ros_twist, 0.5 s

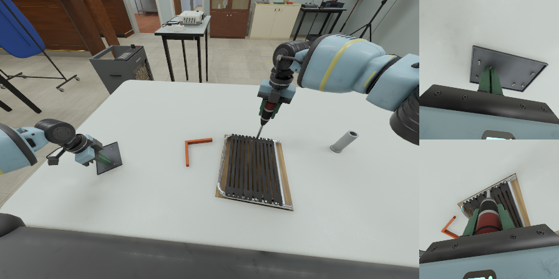R 653 -184 173, -3 1 -100, -34 -94 0, 37. L 473 472 17, 10 -14 -98, 81 59 0, 2. Base. Head 5 50. Camera 196 6 531, 65 5 -76, 8 -100 0

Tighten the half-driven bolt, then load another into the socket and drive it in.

right_twist: {linear: {x: 0.000, y: 0.000, z: 0.000}, angular: {x: 0.00, y: 0.00, z: 0.00}}
right_gripper: {position: 0.025}
left_twist: {linear: {x: 0.000, y: 0.000, z: 0.000}, angular: {x: 0.00, y: 0.00, z: 0.00}}
left_gripper: {position: 0.000}
cmd_vel: {linear: {x: 0.000, y: 0.000}, angular: {z: 0.000}}
head: {pan: 0.00, tilt: 0.00}
